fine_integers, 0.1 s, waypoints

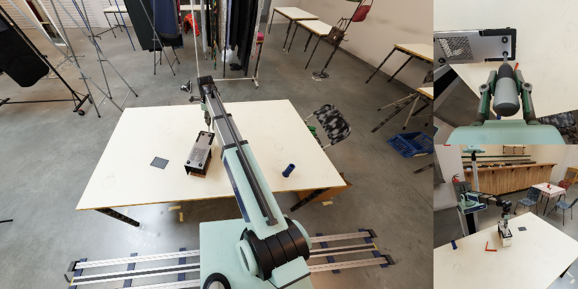R 719 156 1079, 1 -2 -100, 94 -33 2, 34. Base. Camera 30 163 1678, 62 -5 -78, -9 -100 0
71932,15568,107933,25498,18001,33,3368,0,0,0

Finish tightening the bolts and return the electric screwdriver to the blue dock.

71921,15570,107706,25638,18086,71,16,0,-3,1
